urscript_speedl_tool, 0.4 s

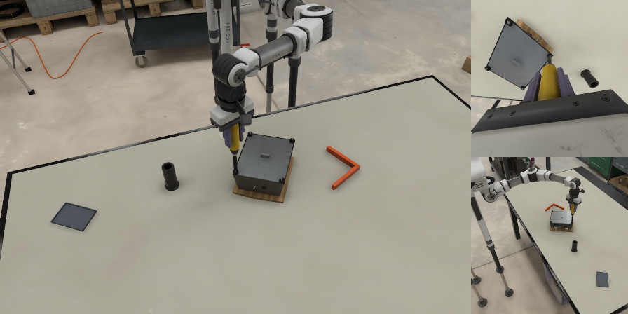R -31 725 774, 0 100 0, -80 0 -61, 30. Base. Camera 954, -3 72 70, 100 4 0

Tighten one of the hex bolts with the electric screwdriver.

speedl(in_tool([0.001, -0.001, 0.005, 0.00, 0.00, 0.00]), a=5)
rq_move(208)
set_base([0.000, 0.000, 0.000])
